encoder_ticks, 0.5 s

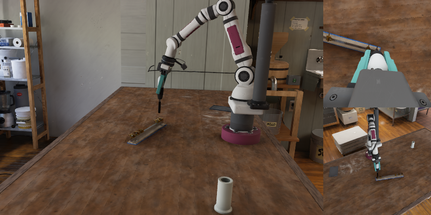R joints 21 16 114 -4 40 -27, 387 -135 178, 26 -4 -96, -17 -99 0, 30. Camera 251 1308 470, 8 -96 -25, -100 -9 2
2290,2230,3346,1997,2504,1746,30

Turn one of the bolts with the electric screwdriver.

2311,2260,3349,2013,2494,1716,20
